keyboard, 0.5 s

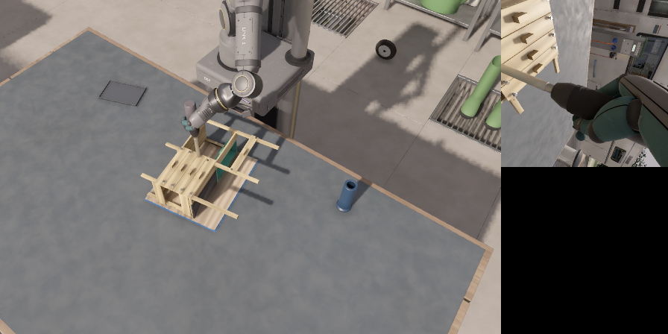R -164 889 808, -58 64 50, -60 8 -80, 0, tips 13 41 102, 17 45 102, 4 32 101. Base. Camera 1138, 1 81 59, 100 -1 0

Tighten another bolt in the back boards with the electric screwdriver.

> d1 f1 s1 k1 l1 middle 0 1 1
